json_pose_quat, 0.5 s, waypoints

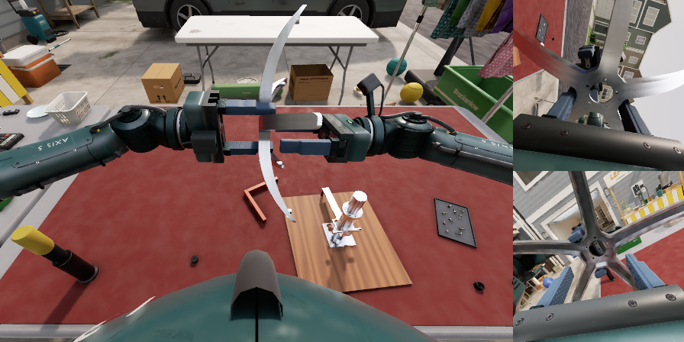R 413 -47 380, 0 100 1, 95 0 -31, 86. L 405 -17 397, -1 -100 0, 1 0 100, 64. Base. Head 0 47. Camera 109 0 616, 68 0 -73, 0 -100 0
{"right": {"position": [0.413, -0.047, 0.380], "rotation": [0.575, -0.569, -0.412, -0.420], "gripper": 0.086}, "left": {"position": [0.405, -0.017, 0.397], "rotation": [0.707, 0.707, -0.001, -0.004], "gripper": 0.064}, "base": [0.000, 0.000, 0.000], "head": [0.001, 0.821]}

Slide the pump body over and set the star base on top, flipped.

{"right": {"position": [0.413, -0.013, 0.381], "rotation": [0.578, -0.566, -0.410, -0.421], "gripper": 0.080}, "left": {"position": [0.405, -0.017, 0.398], "rotation": [0.708, 0.706, -0.001, -0.004], "gripper": 0.055}}
